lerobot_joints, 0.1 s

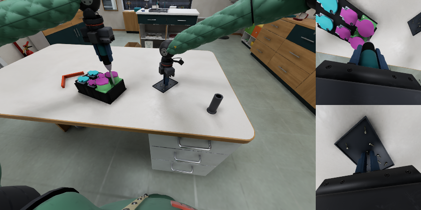R joints 118 15 -128 98 -63 59 125, 766 33 15, 0 0 -100, -86 -51 0, 11. L joints 103 62 -83 119 104 -103 59, 635 310 219, 0 0 -100, 0 -100 0, 36. Torso joints 451. Base. Camera 142 13 452, 69 8 -72, 12 -99 0
{"right_j1.pos": 118.2, "right_j2.pos": 15.1, "right_j3.pos": -128.5, "right_j4.pos": 98.0, "right_j5.pos": -63.5, "right_j6.pos": 58.8, "right_j7.pos": 125.4, "right_grip.pos": 10, "left_j1.pos": 103.1, "left_j2.pos": 62.3, "left_j3.pos": -82.8, "left_j4.pos": 119.3, "left_j5.pos": 104.3, "left_j6.pos": -103.0, "left_j7.pos": 58.9, "left_grip.pos": 33, "t1.pos": 451.3, "forward.pos": 0.0, "left.pos": 0.0, "turn_left.pos": 0.0}

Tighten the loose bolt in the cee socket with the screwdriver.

{"right_j1.pos": 118.2, "right_j2.pos": 15.0, "right_j3.pos": -128.5, "right_j4.pos": 97.9, "right_j5.pos": -63.5, "right_j6.pos": 58.8, "right_j7.pos": 125.5, "right_grip.pos": 10, "left_j1.pos": 102.8, "left_j2.pos": 62.3, "left_j3.pos": -82.9, "left_j4.pos": 119.3, "left_j5.pos": 104.3, "left_j6.pos": -102.9, "left_j7.pos": 58.9, "left_grip.pos": 27, "t1.pos": 451.1, "forward.pos": 0.0, "left.pos": 0.0, "turn_left.pos": 0.0}
